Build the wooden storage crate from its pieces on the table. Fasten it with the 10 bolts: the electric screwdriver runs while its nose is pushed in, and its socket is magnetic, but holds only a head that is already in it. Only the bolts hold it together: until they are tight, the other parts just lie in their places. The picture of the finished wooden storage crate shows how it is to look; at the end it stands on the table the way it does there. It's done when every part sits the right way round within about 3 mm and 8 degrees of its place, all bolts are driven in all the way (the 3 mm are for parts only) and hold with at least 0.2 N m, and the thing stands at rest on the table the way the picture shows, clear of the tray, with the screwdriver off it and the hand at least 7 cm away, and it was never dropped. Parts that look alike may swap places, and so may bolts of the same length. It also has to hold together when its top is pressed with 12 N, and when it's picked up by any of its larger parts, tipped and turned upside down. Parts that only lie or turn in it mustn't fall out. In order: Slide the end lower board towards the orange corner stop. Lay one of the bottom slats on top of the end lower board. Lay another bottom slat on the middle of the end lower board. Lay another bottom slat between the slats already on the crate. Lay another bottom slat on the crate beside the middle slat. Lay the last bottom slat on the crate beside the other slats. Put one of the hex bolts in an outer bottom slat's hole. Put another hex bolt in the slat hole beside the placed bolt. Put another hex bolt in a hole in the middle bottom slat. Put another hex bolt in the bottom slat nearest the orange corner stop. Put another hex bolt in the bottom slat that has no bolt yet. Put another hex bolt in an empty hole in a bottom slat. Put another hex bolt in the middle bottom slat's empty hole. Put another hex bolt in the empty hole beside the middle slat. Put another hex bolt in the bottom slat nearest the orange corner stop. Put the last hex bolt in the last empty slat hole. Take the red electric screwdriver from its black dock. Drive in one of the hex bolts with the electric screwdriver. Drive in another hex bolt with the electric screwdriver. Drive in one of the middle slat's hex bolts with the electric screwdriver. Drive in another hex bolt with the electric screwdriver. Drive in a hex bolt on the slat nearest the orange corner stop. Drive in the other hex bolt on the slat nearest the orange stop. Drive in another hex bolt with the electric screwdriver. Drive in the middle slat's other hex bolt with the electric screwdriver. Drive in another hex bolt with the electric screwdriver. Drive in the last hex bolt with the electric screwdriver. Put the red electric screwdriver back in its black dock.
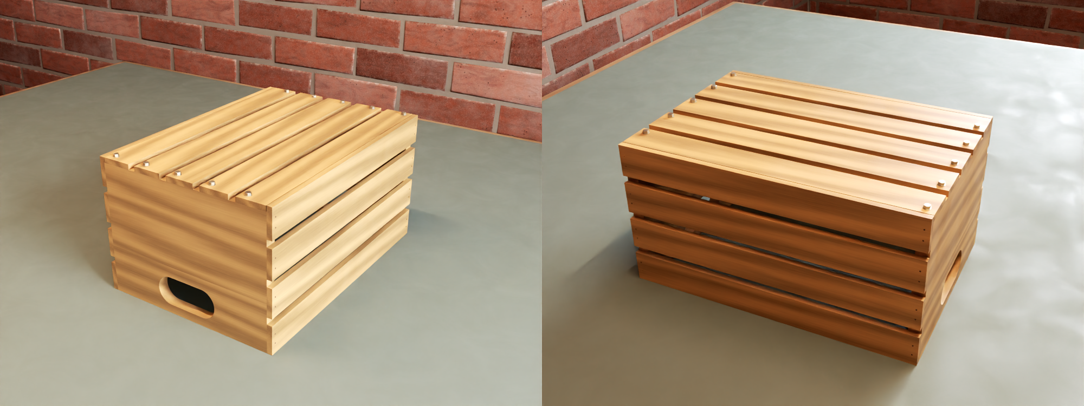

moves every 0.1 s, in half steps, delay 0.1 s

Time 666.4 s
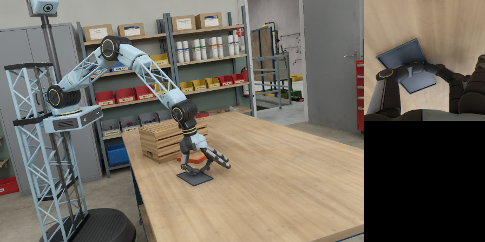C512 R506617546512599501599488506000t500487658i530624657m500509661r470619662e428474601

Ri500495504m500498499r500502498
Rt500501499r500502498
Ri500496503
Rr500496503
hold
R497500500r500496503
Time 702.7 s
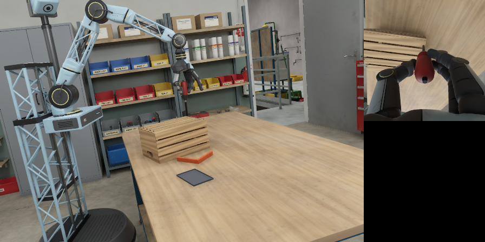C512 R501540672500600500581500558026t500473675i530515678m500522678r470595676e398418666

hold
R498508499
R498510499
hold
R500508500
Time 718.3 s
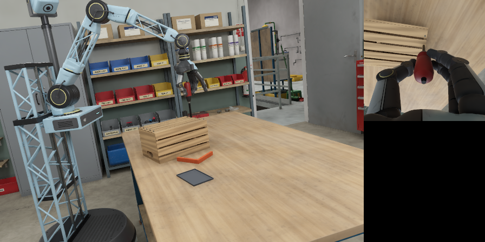C512 R506541661501600502581498558026t500473675i530514677m500522677r470595676e402421656

R497510500
hold
hold
R500508500
hold
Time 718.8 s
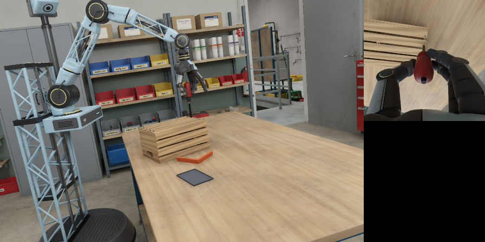C512 R506542661501600502581498558026t500473675i530514677m500522677r470595676e401421656

R500510500
Rm500482494
hold
hold
hold
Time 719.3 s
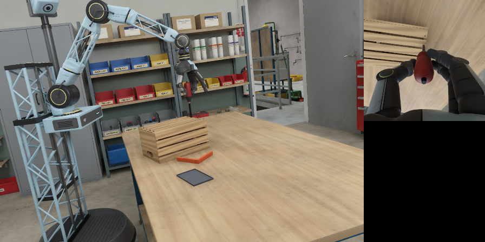C512 R506542661501600502581498558026t500473675i530514677m500522677r470595676e402421656

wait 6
Re501502483
R497506500
R497498497
R499492502
R499488502
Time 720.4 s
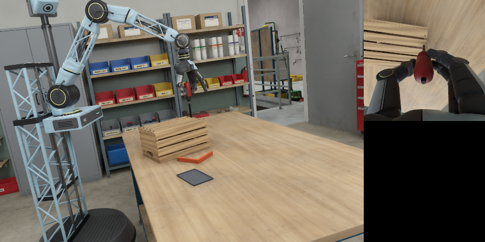C512 R506541661501600502581498558026t500473675i530514677m500522677r470595676e401420654

R500488500
Ri500482492
Rt500522491
hold
hold
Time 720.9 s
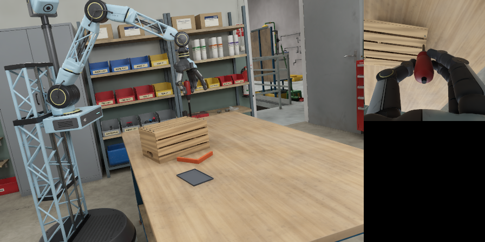C512 R506539662501600502581498558026t500472675i530514677m500522678r470595676e400420654

R498498499
hold
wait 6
R501494498
R505482491
R511476481
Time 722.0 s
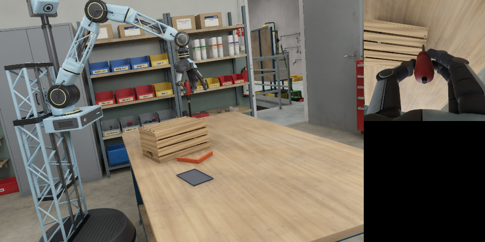C512 R506539661501600502581498558026t500473675i530514677m500522678r470595676e400420654

R520482467
R525496461
R521506468
R511508481
R504504493
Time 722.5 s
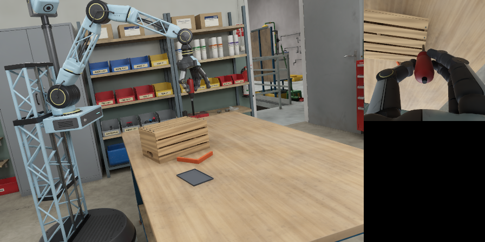C512 R511537653501600502581498558026t500473675i530514677m500522678r470595676e404423651

hold
hold
hold
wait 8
R501502498
R501506498
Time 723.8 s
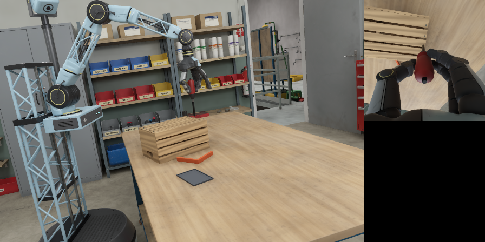C512 R511538653501600502581498558026t500473675i530514677m500522678r470595676e404423651

R501508498
R500508500
R500510500
Rt500522492
hold
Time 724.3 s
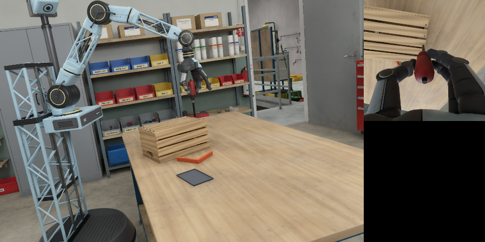C512 R512540653501600502581498558026t500473675i530514677m500522678r470595676e405423651

hold
R500506500
R500508500
hold
hold
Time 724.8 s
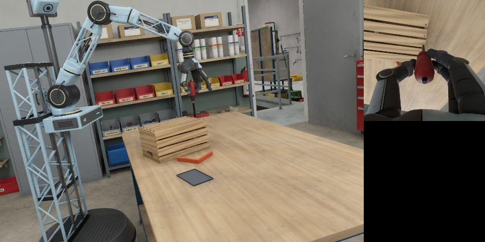C512 R512540653501600502581498558026t500473675i530514677m500522678r470595676e405424650

R500508500
hold
hold
R498508499
hold
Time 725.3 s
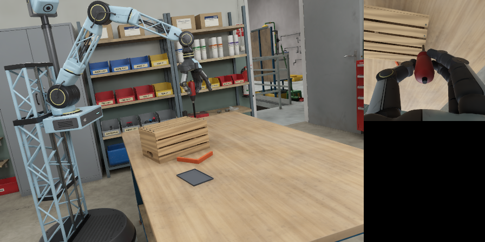C512 R512540653501600502581498558026t500473675i530514677m500522678r470595676e405424650

hold
hold
R499508502
hold
R500508500
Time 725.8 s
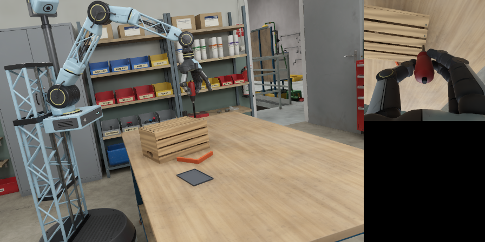C512 R511541653501600503581498558026t500473675i530514677m500522678r470595676e405424650

hold
R500508500
hold
R500510500
hold
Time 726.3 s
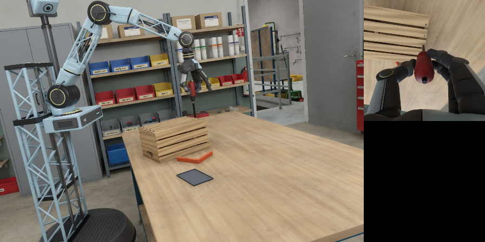C512 R511541653501600502581498558026t500473675i530514677m500522678r470595676e405424650

R500508500
hold
Rm500481493
hold
R500510500
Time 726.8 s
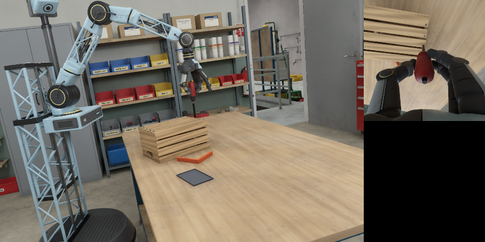C512 R512541653501600502581498558026t500473675i530514677m500522678r470595676e405424650

hold
hold
hold
hold
hold
